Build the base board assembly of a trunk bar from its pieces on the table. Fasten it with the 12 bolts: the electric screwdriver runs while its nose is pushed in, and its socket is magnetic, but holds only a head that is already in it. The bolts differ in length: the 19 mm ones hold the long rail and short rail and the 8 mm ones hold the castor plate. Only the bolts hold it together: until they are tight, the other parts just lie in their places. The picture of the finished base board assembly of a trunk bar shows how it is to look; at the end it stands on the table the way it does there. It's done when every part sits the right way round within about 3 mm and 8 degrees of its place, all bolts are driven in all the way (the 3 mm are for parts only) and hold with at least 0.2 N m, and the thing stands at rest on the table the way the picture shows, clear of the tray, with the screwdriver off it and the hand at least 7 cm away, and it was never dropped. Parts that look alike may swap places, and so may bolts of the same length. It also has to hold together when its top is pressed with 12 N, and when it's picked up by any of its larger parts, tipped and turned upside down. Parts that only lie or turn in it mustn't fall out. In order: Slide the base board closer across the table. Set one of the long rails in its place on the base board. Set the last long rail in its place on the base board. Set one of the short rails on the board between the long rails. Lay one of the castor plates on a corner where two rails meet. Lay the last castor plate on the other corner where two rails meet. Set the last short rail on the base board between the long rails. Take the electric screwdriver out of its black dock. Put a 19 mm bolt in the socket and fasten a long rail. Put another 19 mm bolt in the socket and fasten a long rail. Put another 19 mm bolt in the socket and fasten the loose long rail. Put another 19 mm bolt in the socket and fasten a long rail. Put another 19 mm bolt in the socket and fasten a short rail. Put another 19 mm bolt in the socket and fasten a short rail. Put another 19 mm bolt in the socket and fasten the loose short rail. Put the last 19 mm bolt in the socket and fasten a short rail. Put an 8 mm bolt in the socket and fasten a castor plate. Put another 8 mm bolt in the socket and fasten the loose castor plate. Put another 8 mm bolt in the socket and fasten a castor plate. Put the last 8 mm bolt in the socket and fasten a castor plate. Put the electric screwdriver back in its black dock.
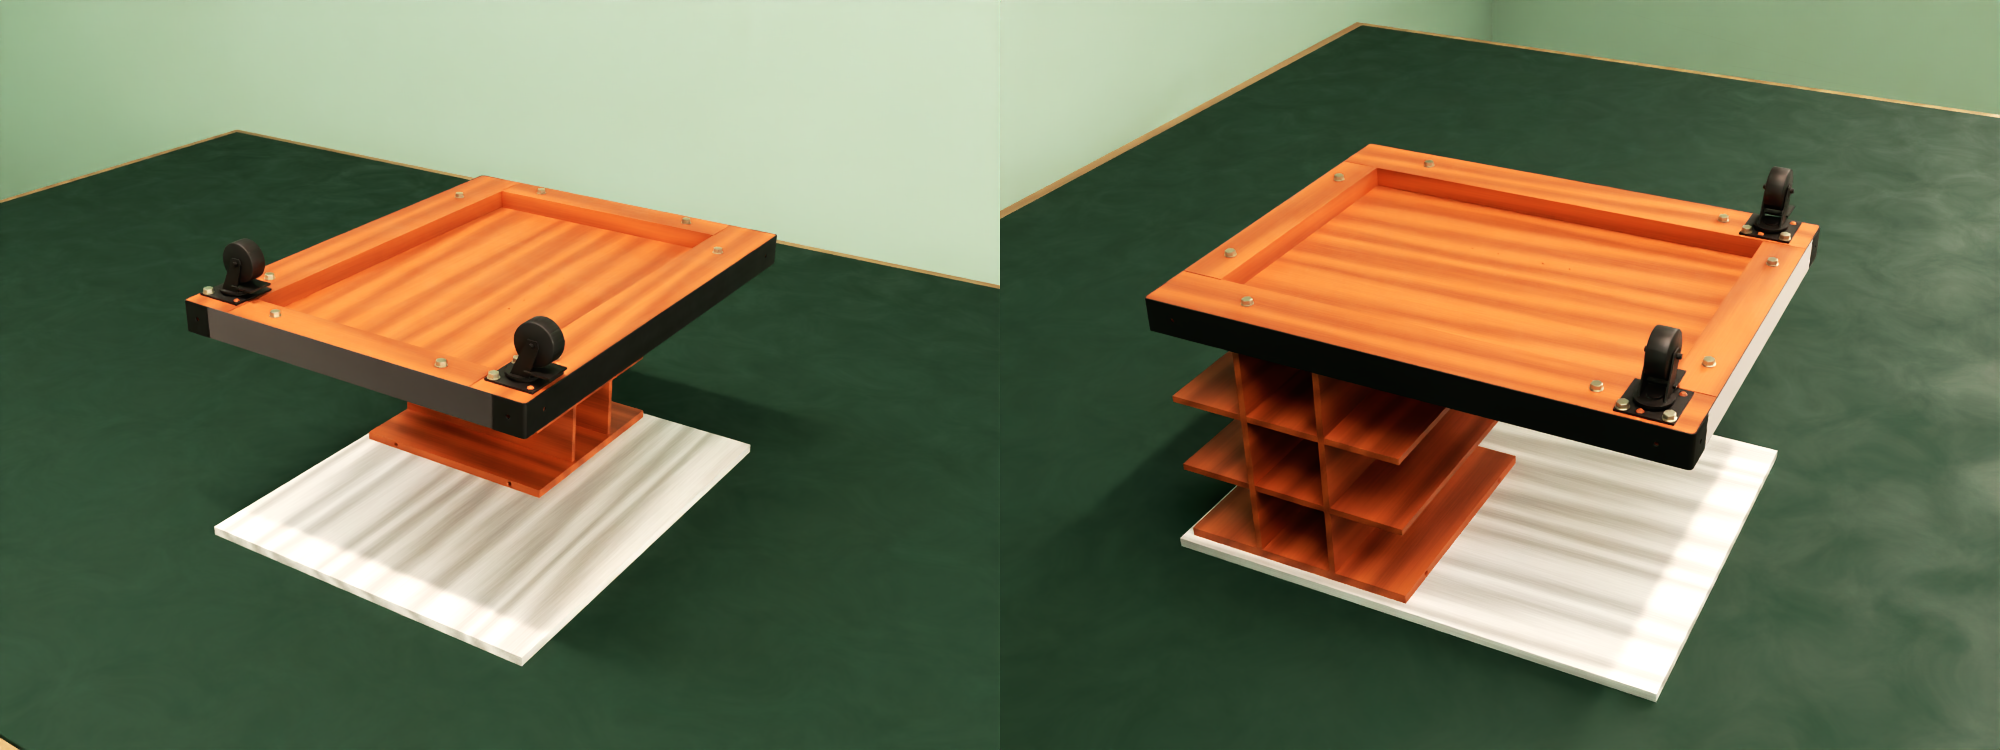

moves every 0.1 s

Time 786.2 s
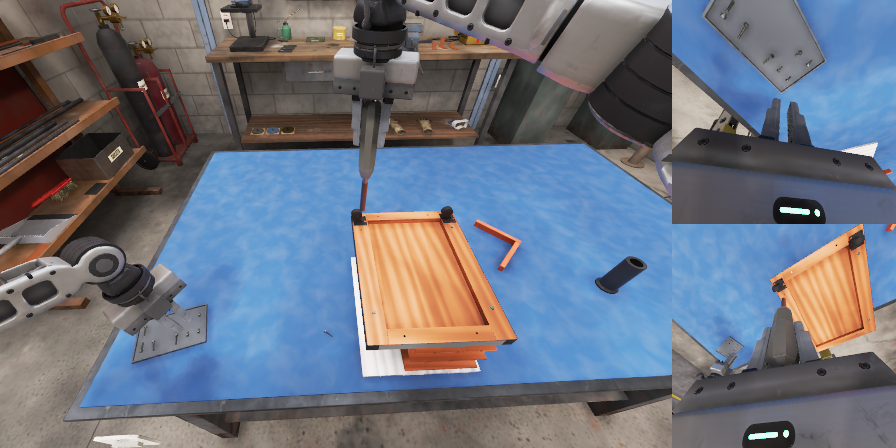C546 R515557355500600501597500477029e566516306 L422634313520598499562488578012e379561251 E500545

L480500497505536512500
L481502497504534511500
L485507497502529510500
L489512497501521507500
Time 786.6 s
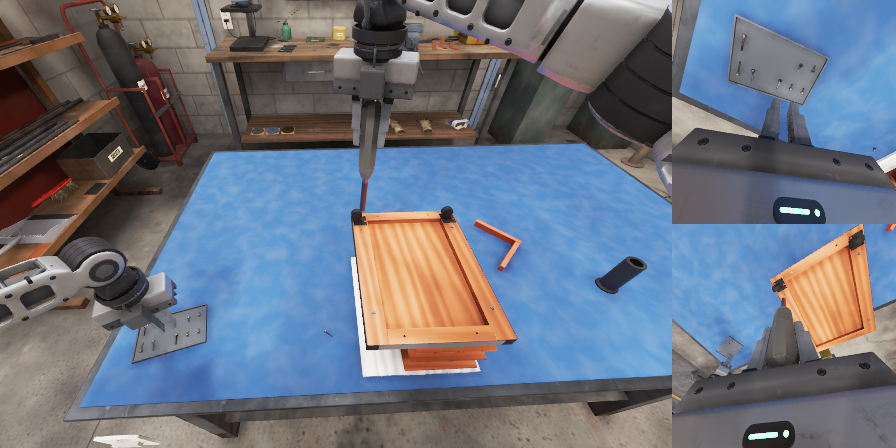C546 R515557355500600501597500477029e566516306 L414636311504600499592497538012e378560252 E500545

L495513498500511504500
L498511498500504502500
L500506499
hold
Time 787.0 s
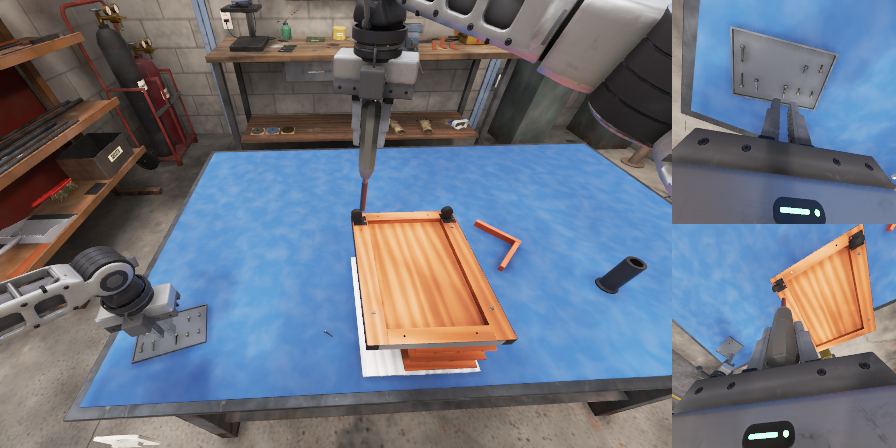C546 R515557355500600501597500477029e566516306 L413640311500600499596501528012e379561252 E500545

hold
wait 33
R500500500
R500505500
R500512500
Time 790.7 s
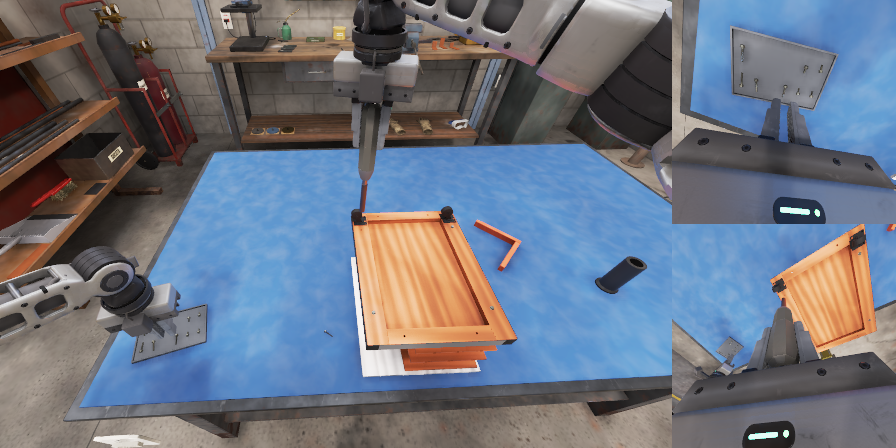C546 R515558355500600501597500477029e567517306 L413640311500600499596500529012e379561252 E500545

R500515500
R499514500499499500500
R499511500
R500509501500500500500
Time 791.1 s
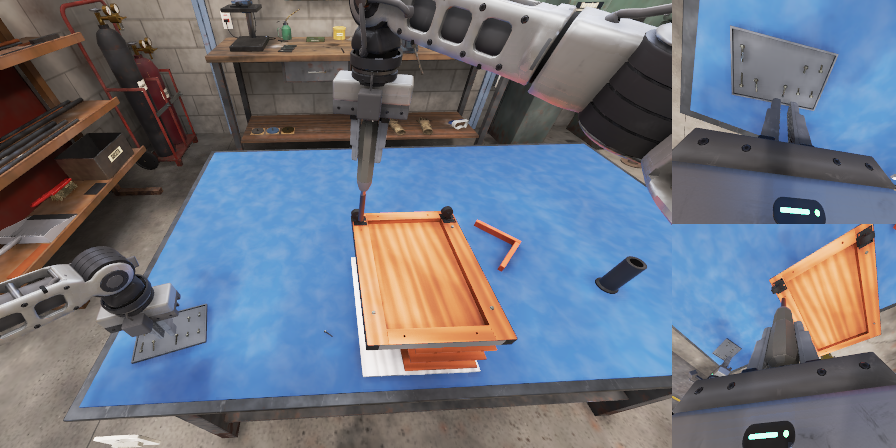C546 R515564355500600500598500478029e567520306 L413640311500600499596500529012e379561252 E500545

R501507501
R500506500
R499506499
R499505499
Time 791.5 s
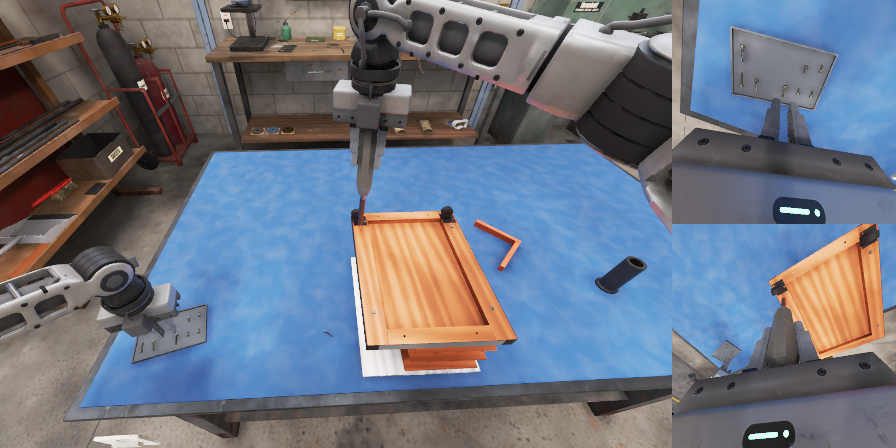C546 R515567356500600501598500478029e567522306 L413640311500600499596500529012e379561252 E500545

hold
hold
hold
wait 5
R500502500
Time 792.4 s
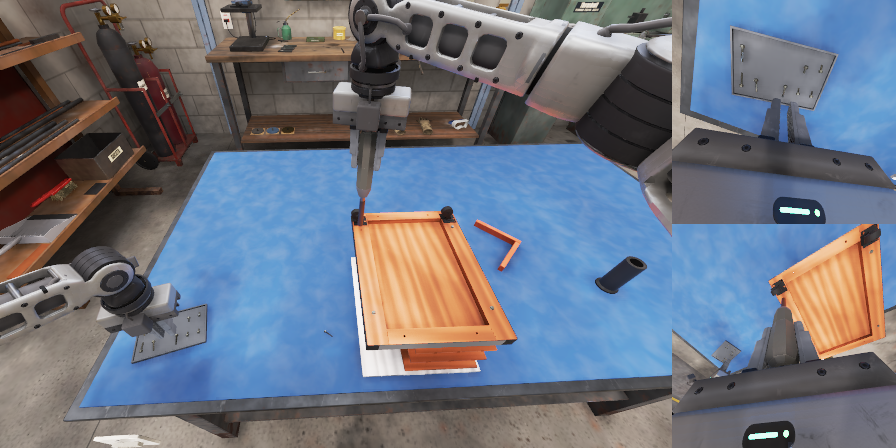C546 R515568355500600501598500478029e568522306 L413640311500600499596500529012e379561252 E500545

R500505500
R501506500
R500505500
R500505500
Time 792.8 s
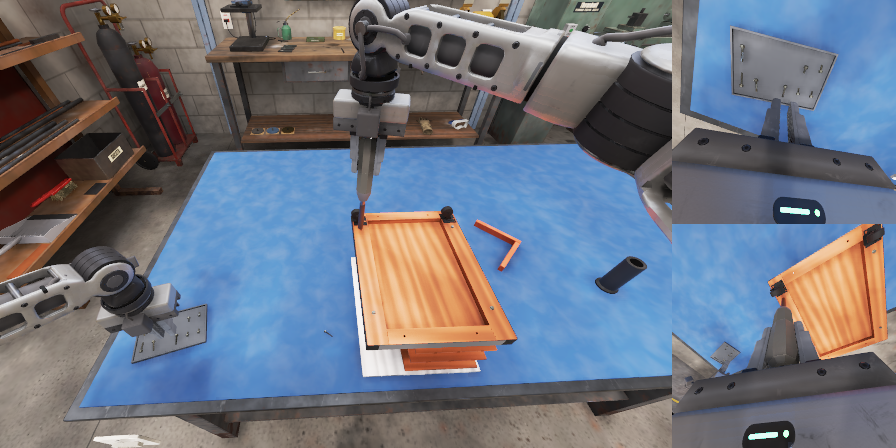C546 R515571356500600501598500478029e568523307 L413640311500600499596500529012e379561252 E500545

R500504499
R500503500
R500504500
R500506500
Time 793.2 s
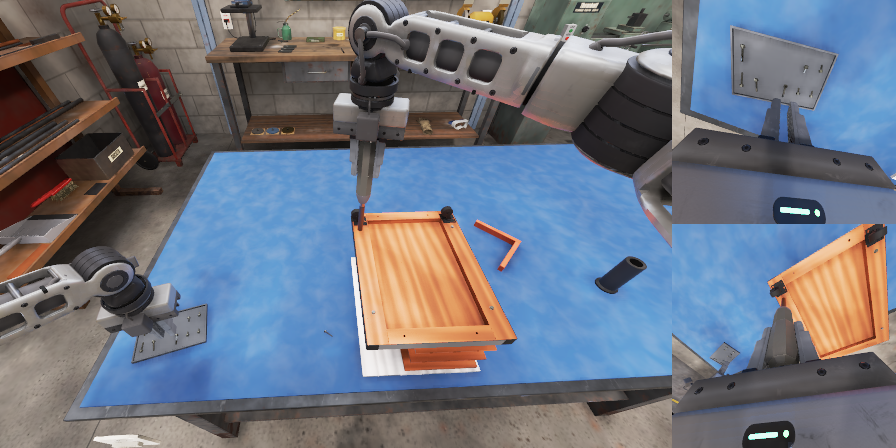C546 R515572356500600501598500478029e568524307 L413640311500600499596500529012e379561252 E500545

R500506500
R500506500
hold
hold
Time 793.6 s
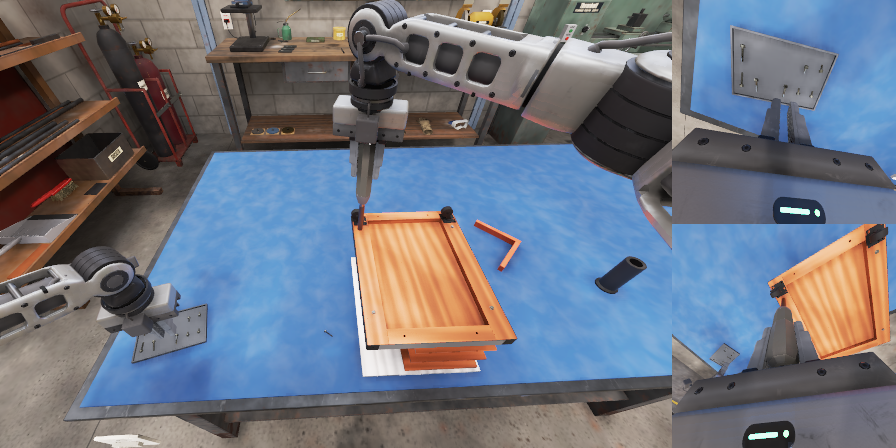C546 R515573356500600501598500478029e568524307 L413640311500600499596500529012e379561252 E500545

hold
hold
hold
hold
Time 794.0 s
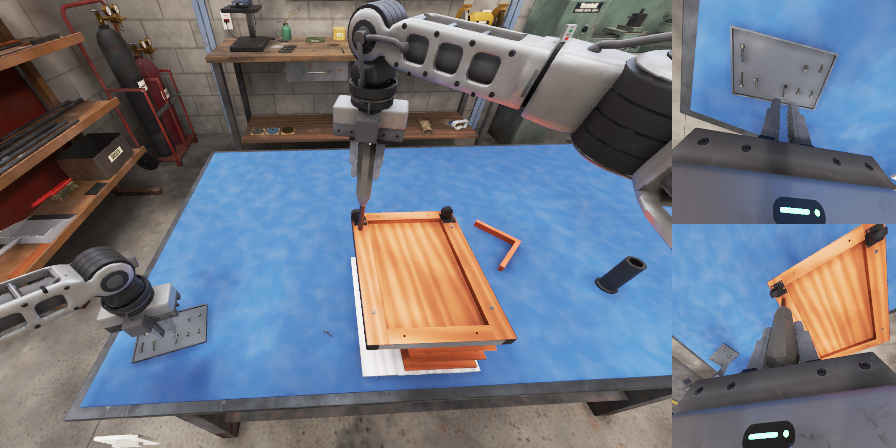C546 R515573356500600501598500478029e568524307 L413640311500600499596500529012e379561252 E500545

R500506500
hold
R500507500
hold
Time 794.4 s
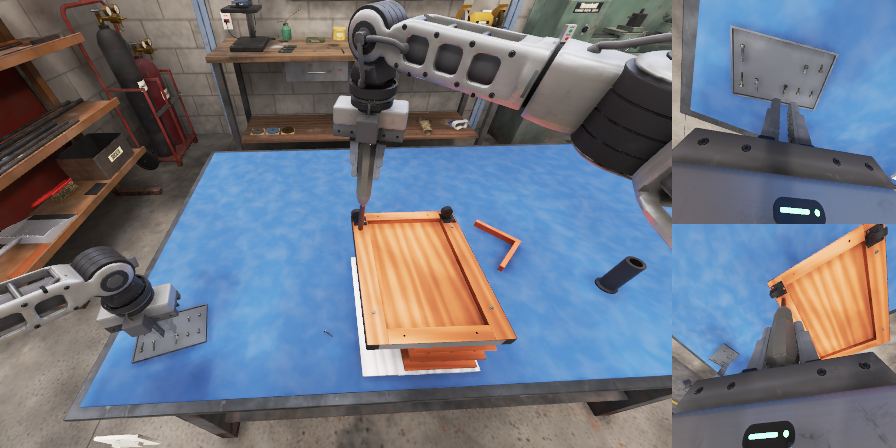C546 R515573356500600501598500478029e568525307 L413640311500600499596500529012e379561252 E500545

hold
R500508499
hold
hold
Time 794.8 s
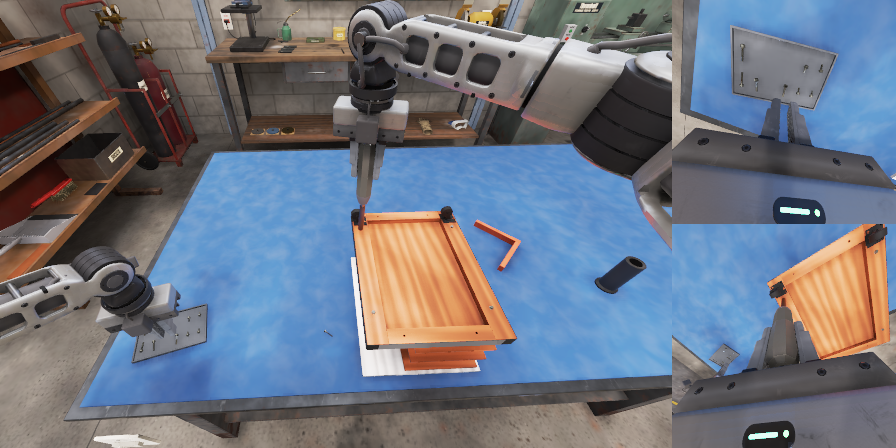C546 R515573356500600501598500478029e568525307 L413640311500600500596500529012e379561252 E500545

hold
hold
hold
hold
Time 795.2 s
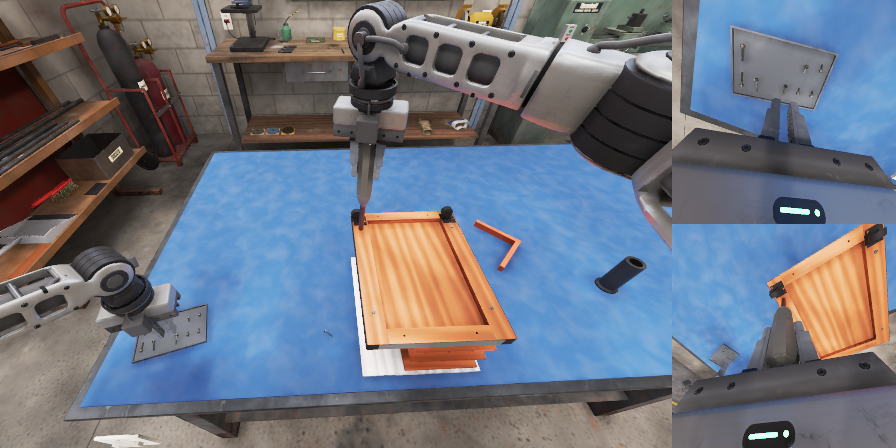C546 R515573356501600501597500478029e568525307 L413640311500600500596500529012e379561252 E500545

hold
hold
hold
hold
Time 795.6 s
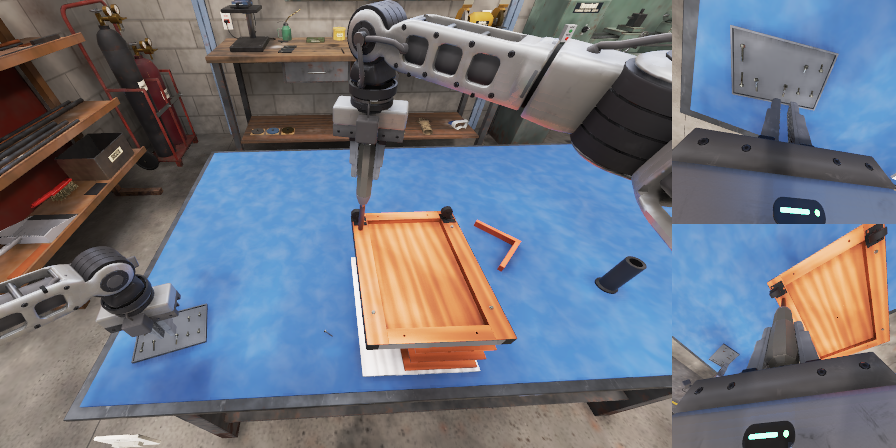C546 R515573356501600501598500478029e568525307 L413640311500600500596500529012e379561252 E500545

R500509500
hold
hold
hold
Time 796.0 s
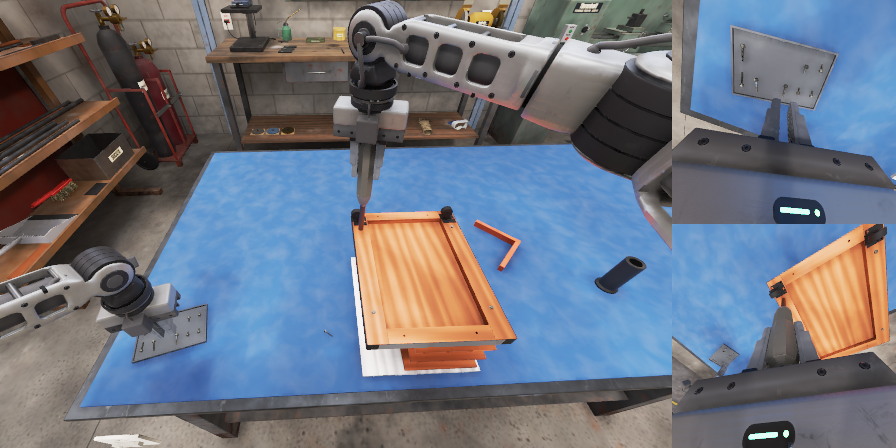C546 R515573356501600501598500478029e568525307 L413640311500600500596500529012e379561252 E500545

hold
hold
hold
hold
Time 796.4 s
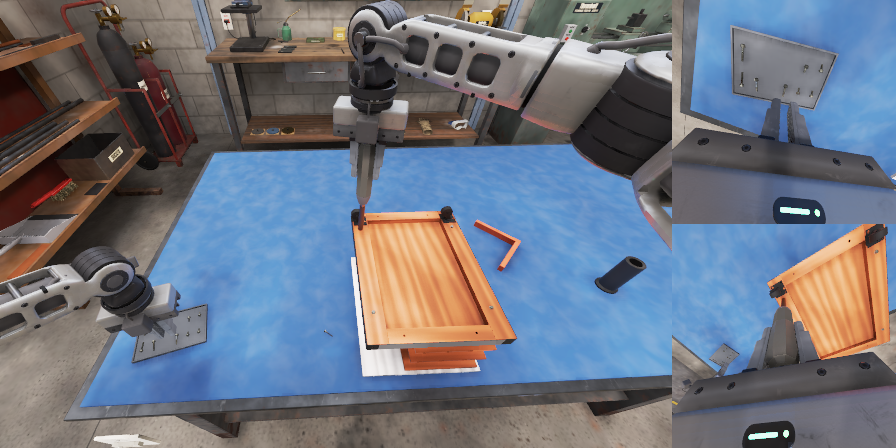C546 R515573356500600501598500478029e568525307 L413640311500600500596500529012e379561252 E500545

hold
hold
hold
R499508500
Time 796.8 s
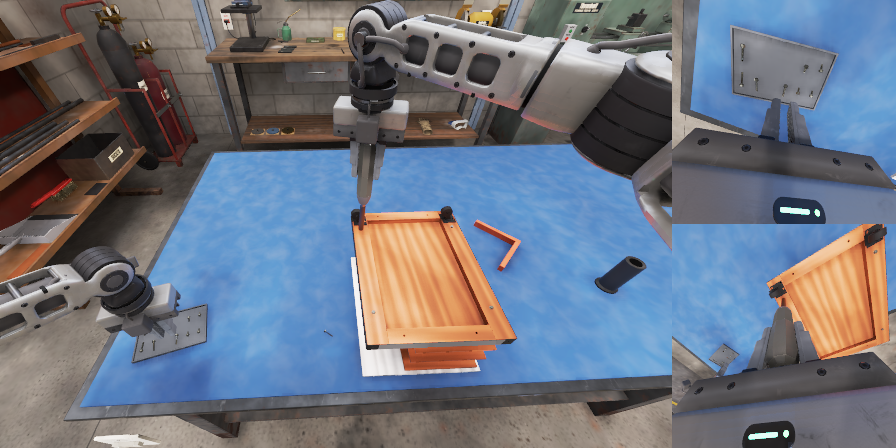C546 R515573356501600501598500478029e568525307 L413640311500600500596500529012e379561253 E500545

hold
hold
hold
hold
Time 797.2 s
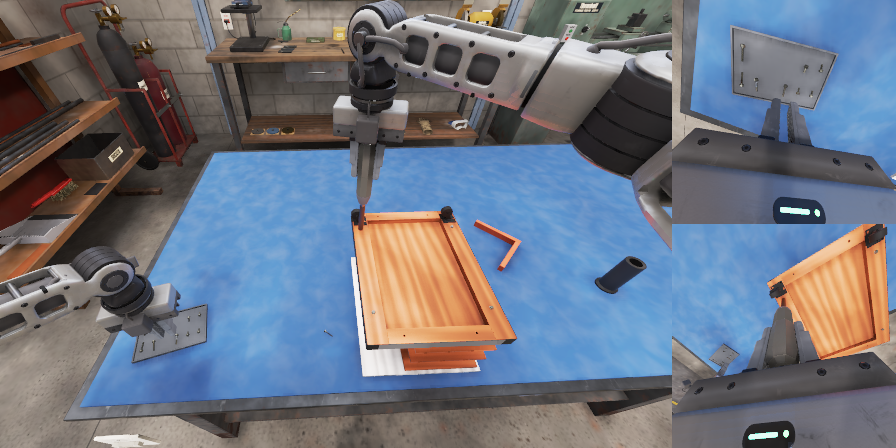C546 R515573356501600501598500478029e568525307 L413640311500600500596500529012e379561252 E500545

hold
hold
hold
hold
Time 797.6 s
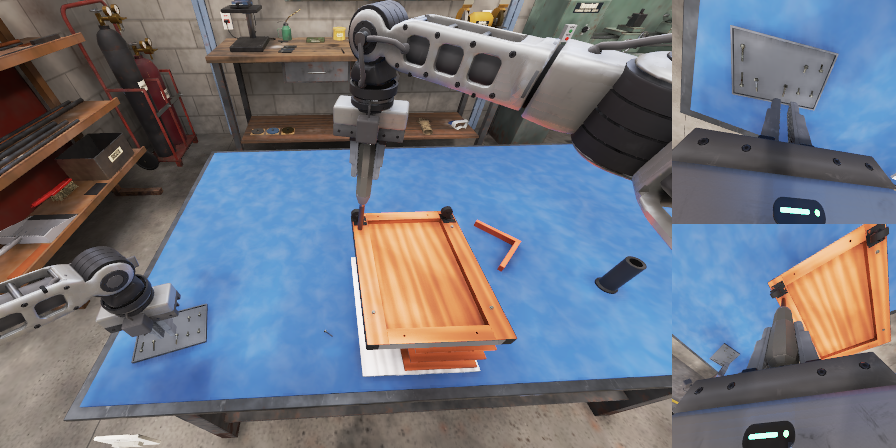C546 R515573356500600501598501478029e568525307 L413640311500600500596500529012e379561252 E500545

hold
hold
hold
hold
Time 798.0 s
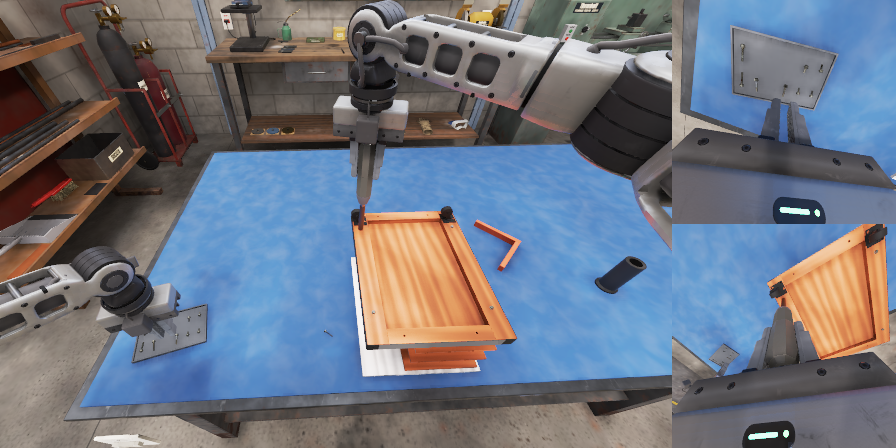C546 R515573356501600501598500478029e568525307 L413640311500600500596500529012e379561252 E500545

R500503500
R499497500
R499489500
R499482500
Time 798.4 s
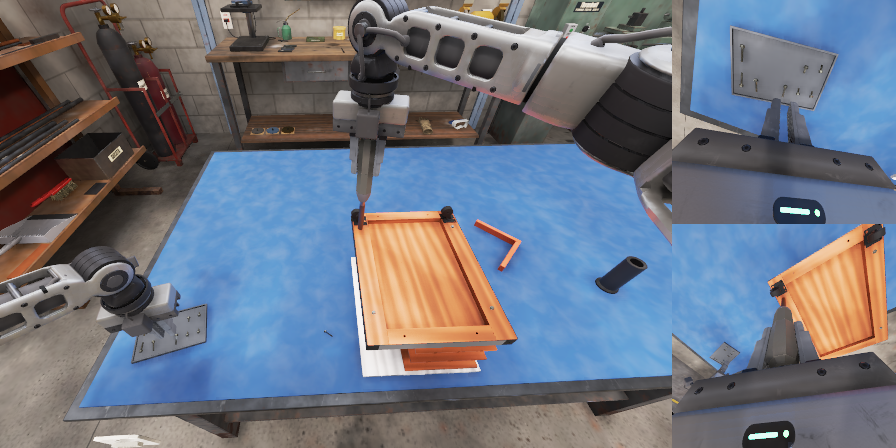C546 R515570356500600500598500478029e568524307 L413640311500600499596500529012e379561252 E500545

R499472501
R500466500
R510468494
R522475485
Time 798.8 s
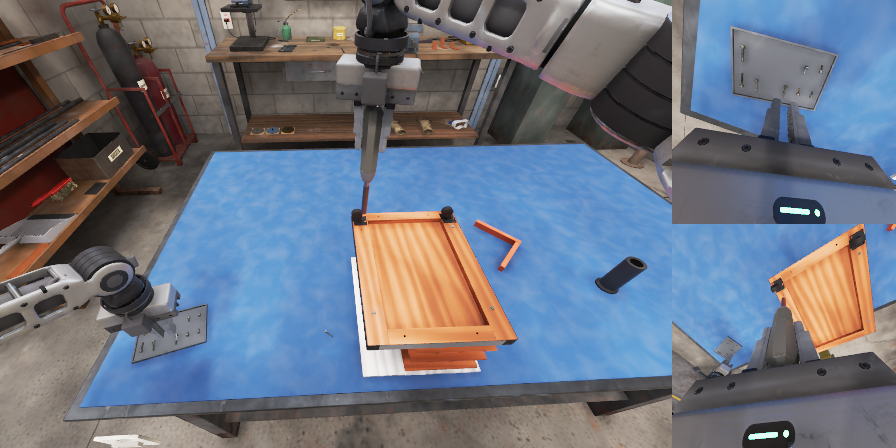C546 R518557354500600501598500478029e568518306 L413640311500600499596500529012e379561252 E500545

R533485477
R537492474
R537496471e545494482
R536496470
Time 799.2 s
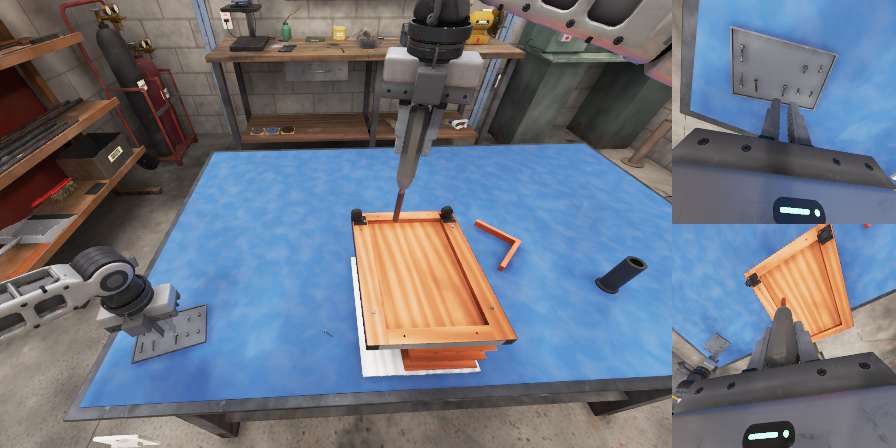C546 R531554344500600501598501478029e586515300 L413640311500600499596500529012e379561252 E500545

R537496469
R537496470
R534497474
R529497478
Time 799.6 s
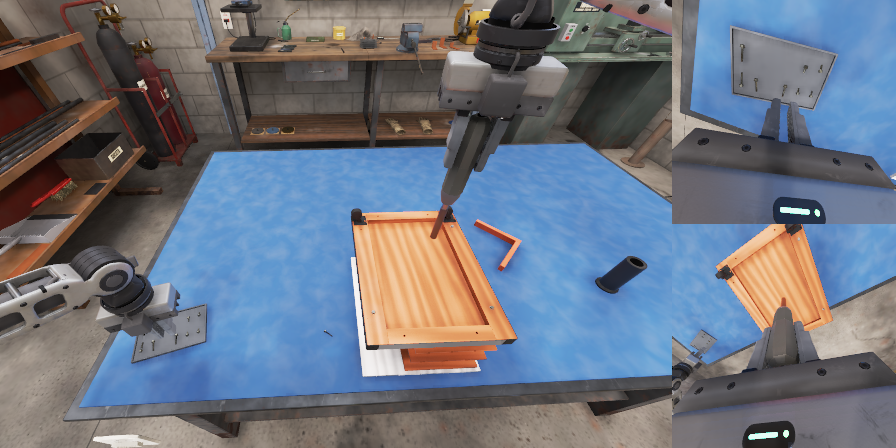C546 R546553332500600501598501478029e602516290 L413640311500600499596500529012e379561252 E500545

R521497484
R515498489e513498488
R508499494
hold
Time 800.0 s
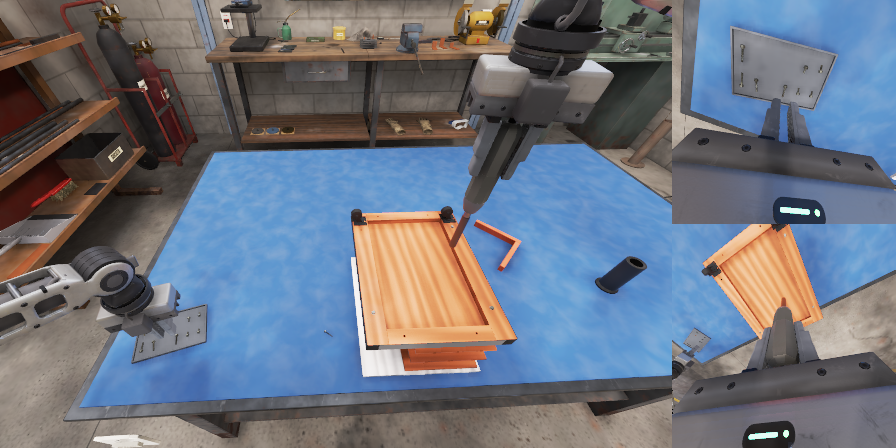C546 R553552327500600501598500478029e608516285 L413640311500600499596500529012e379561252 E500545

hold
hold
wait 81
L501496500
L503490500
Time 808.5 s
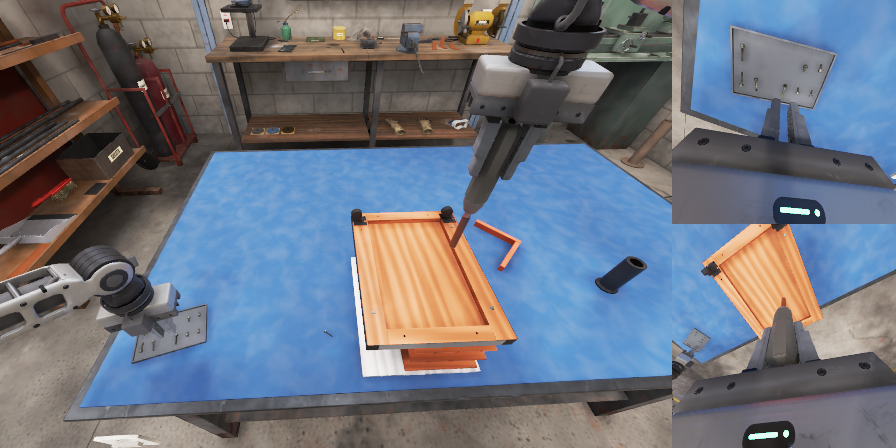C546 R553552327500600500598500478029e608516285 L413639311500600499596500529012e379561252 E500545

L512488501500497499500
L526491503499493497500
L538496504497490496500
L544500505497489496500
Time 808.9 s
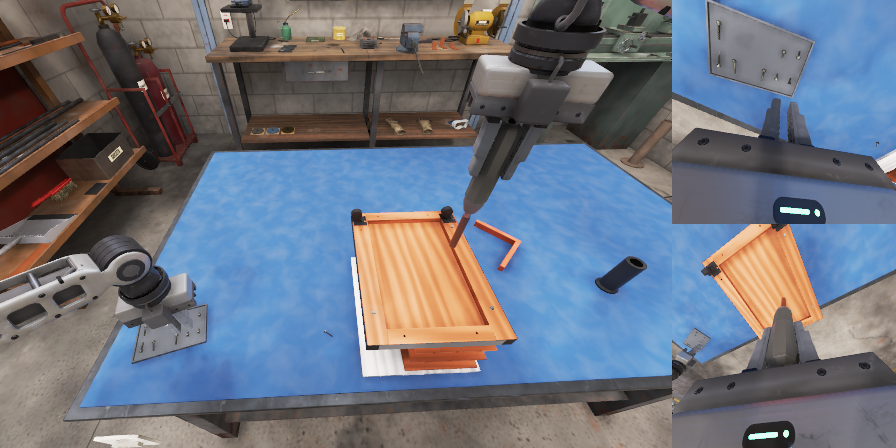C546 R553552327500600501598500478029e608516285 L423636312503600498593498537012e381564255 E500545

L547502504497488497500
L549502504497488497504
L549501504496488497500
L549502504496488496497
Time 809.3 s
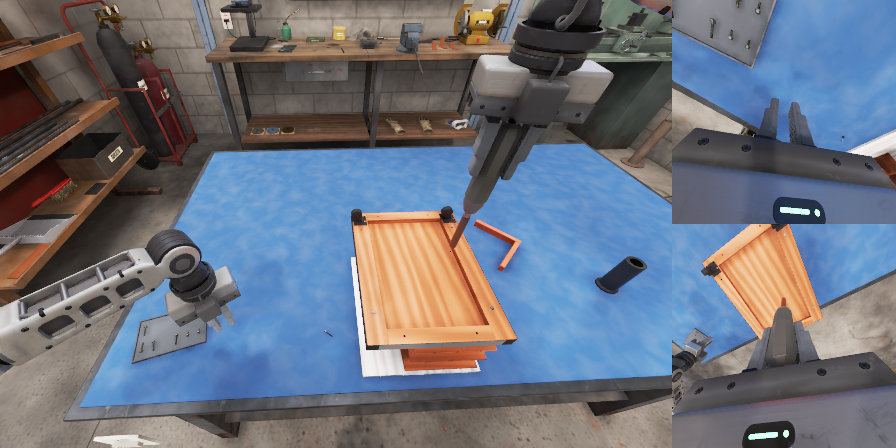C546 R553552327500600501598500478029e608516285 L446636314509599493583496555013e391574263 E500545

L549502504496488496500
L549503503496488497500
L550503503496488497500
L551503503496488497500
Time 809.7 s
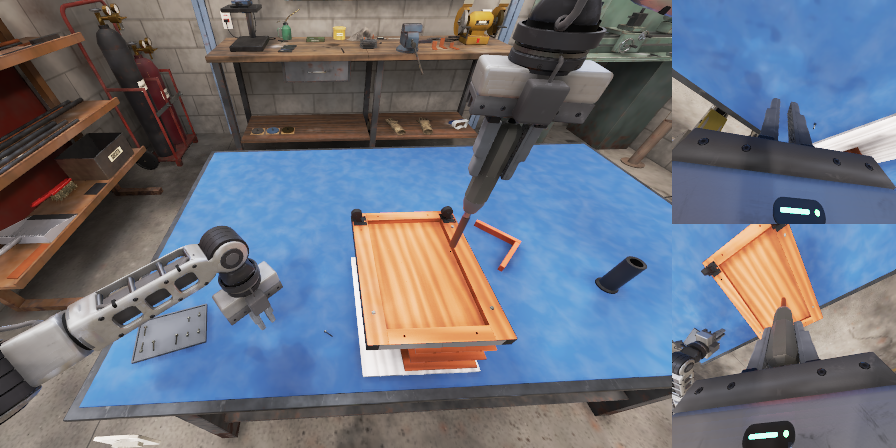C546 R553552327500600501598500478029e608516285 L467638315516598489572496569013e404582271 E500545

L550503502496488497500
L548504502496488497500
L543504502496489497500
L537503502496491498500
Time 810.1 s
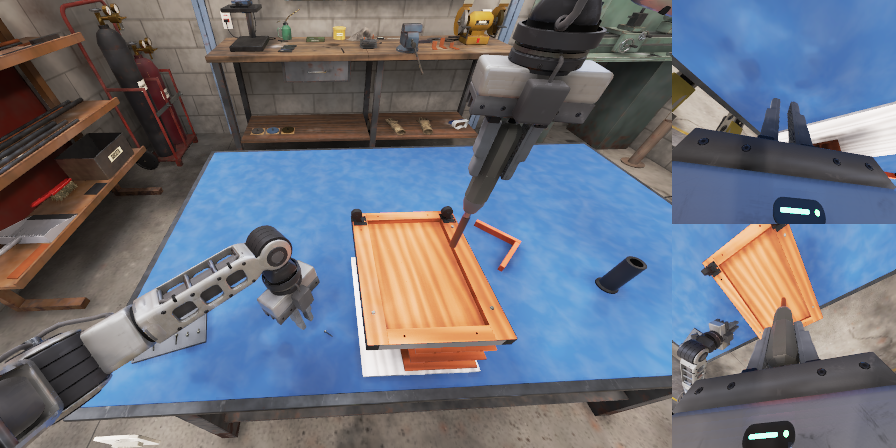C546 R553552327500600501598500478029e608516285 L485639316521597486561498580013e419588276 E500545

L528502502497493499500
L518501502498495499500
L509501502
hold
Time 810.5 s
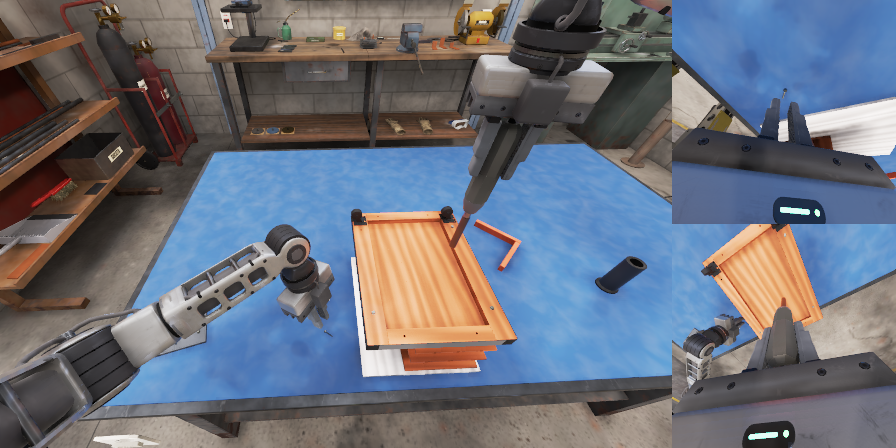C546 R553552327500600501598500478029e608516285 L494640317523596485554500584013e426589278 E500545

L501500500
hold
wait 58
L500501500
L501507500501499501500
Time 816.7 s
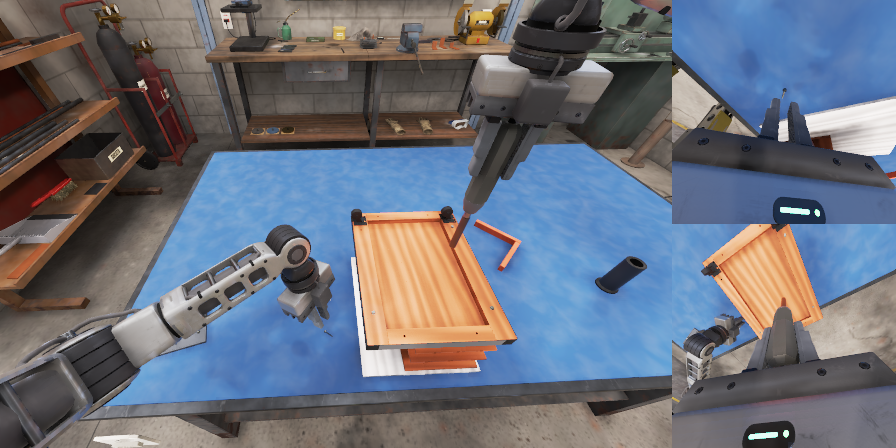C546 R553552327500600501598500478029e608516285 L494640317523596485554500584013e426589278 E500545

L503514499502499502500
L504517497502500503500
L504517497502500503500
L503515497
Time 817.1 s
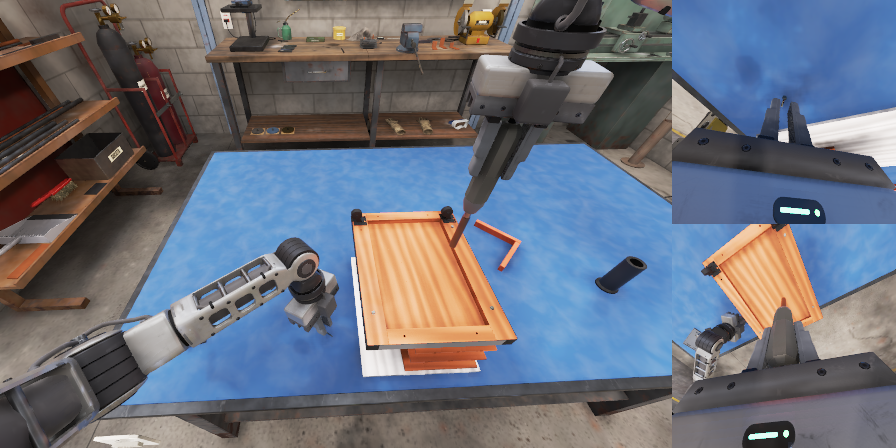C546 R553552327500600501598500478029e608516285 L495648316519597488554500584013e429590277 E500545

L503511498
L502509499
L502508500
hold
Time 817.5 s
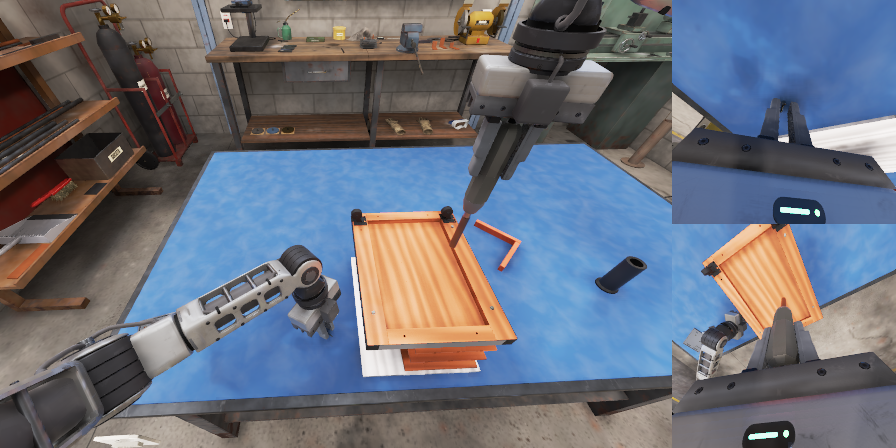C546 R553552327500600501598500478029e608516285 L496651315519597488554500584013e430591276 E500545

hold
L500500500500500500494
hold
hold
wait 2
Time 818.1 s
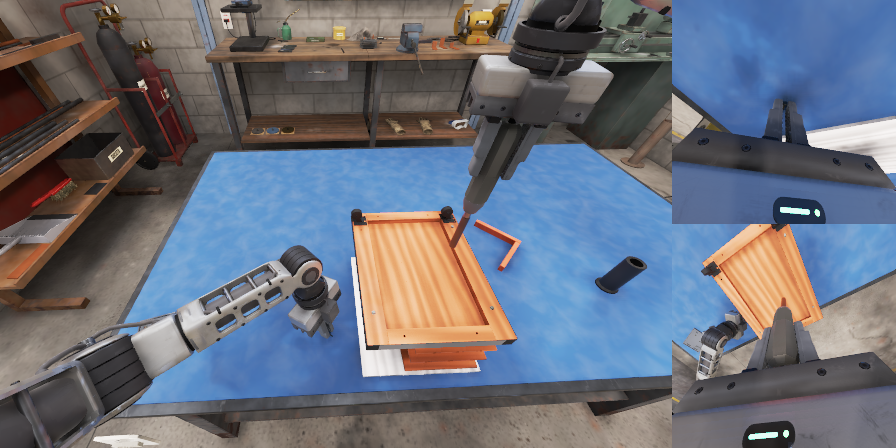C546 R553552327500600501598500478029e608516285 L496651315519597488554500584006e430591276 E500545

L497500502501499502500
L494500504503499504500
L492501505504500505500
L491502505504500506500
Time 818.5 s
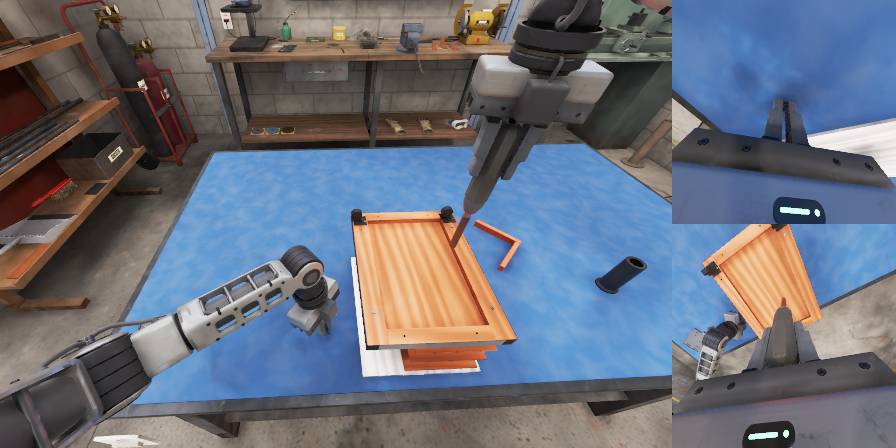C546 R553552327500600501598500478029e608516285 L494652317514599492553499585007e430591277 E500545

L490501506503500506500
L490501506503500506500
L491501506503500505500
L492501506503500505500
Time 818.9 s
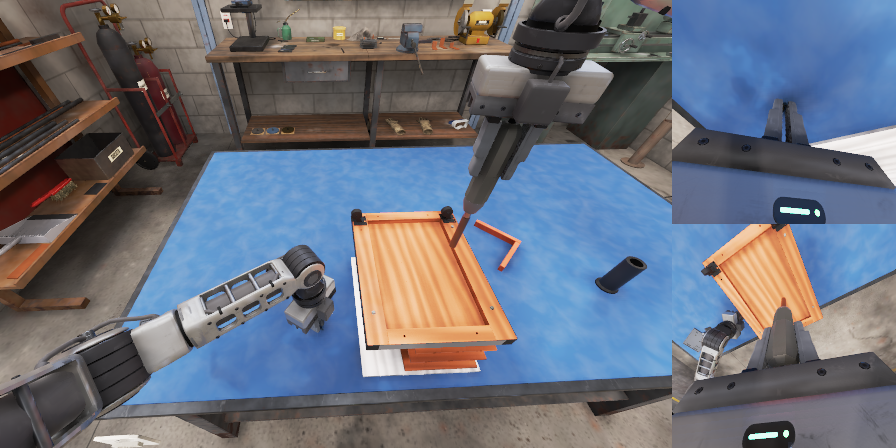C546 R553552327500600501598500478029e608516285 L490652319506600496553500585007e430590278 E500545

L492500505503500505500
L493500504503500505500
L495500503502500503500
L498500501501500502505
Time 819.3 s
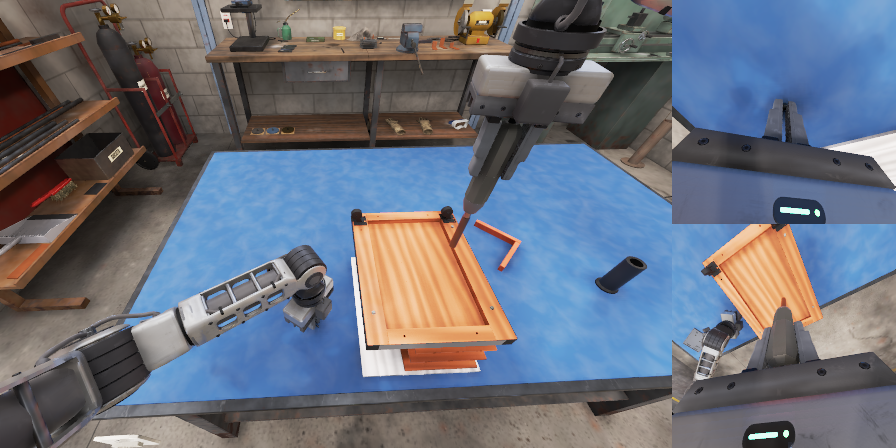C546 R553552327500600501598500478029e608516285 L488652321501600500553500585006e430589279 E500545

hold
hold
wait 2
L500495500
L500488500
